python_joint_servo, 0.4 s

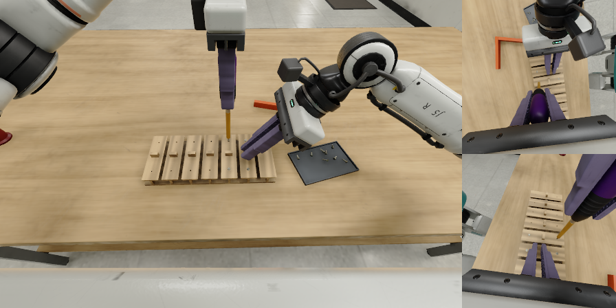R joints 61 42 -56 117 -90 79 -23, 399 -39 57, 0 57 -82, 100 0 0, 11. L joints 94 7 -66 81 90 -115 -16, 451 6 171, 0 0 -100, -100 0 0, 31. Torso joints 210. Base. Camera 142 0 409, 58 0 -82, 0 -100 0
right.servo_j([1.068, 0.728, -0.983, 2.040, -1.579, 1.382, -0.393])
right.gripper.move(0.011)
left.servo_j([1.639, 0.128, -1.153, 1.413, 1.570, -2.006, -0.274])
left.gripper.move(0.031)
torso.move(0.210)
base.move(0.000, 0.000, 0.000)

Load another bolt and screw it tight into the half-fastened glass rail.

right.servo_j([1.066, 0.727, -0.986, 2.039, -1.580, 1.383, -0.393])
left.servo_j([1.630, 0.131, -1.158, 1.421, 1.564, -1.999, -0.273])
left.gripper.move(0.000)
